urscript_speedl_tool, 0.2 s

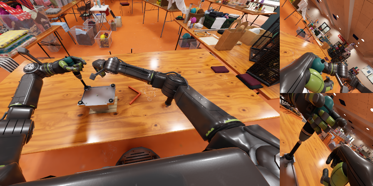R -267 406 483, -31 91 28, -68 -42 61, 5, tips 17 33 106, 18 62 108, 6 44 74, -10 40 66, -21 39 60. L -296 283 394, 92 0 -38, -38 2 -92, 19, tips 15 -23 124, 15 -71 125, 6 -44 74, -10 -37 71, -22 -33 68. Base. Head -8 52. Camera 610, 0 79 62, 100 0 0

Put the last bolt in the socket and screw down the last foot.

speedl(in_tool([0.001, -0.001, -0.001, 0.00, 0.00, 0.00]), a=5) # right
rq_move(241) # right
set_thumb([0.000, 0.000, 0.000]) # right
set_index([0.000, 0.000, 0.000]) # right
set_middle([0.000, 0.000, 0.000]) # right
set_ring([0.000, 0.000, 0.000]) # right
set_little([0.000, 0.000, 0.000]) # right
speedl(in_tool([0.000, 0.009, -0.010, 0.00, 0.00, 0.00]), a=5) # left
rq_move(203) # left
set_thumb([0.001, 0.002, 0.005]) # left
set_index([0.000, 0.000, 0.000]) # left
set_middle([0.000, 0.000, 0.000]) # left
set_ring([0.000, 0.000, 0.000]) # left
set_little([-0.001, -0.005, -0.005]) # left
set_base([0.000, 0.000, 0.00])
set_head([0.00, 0.00])
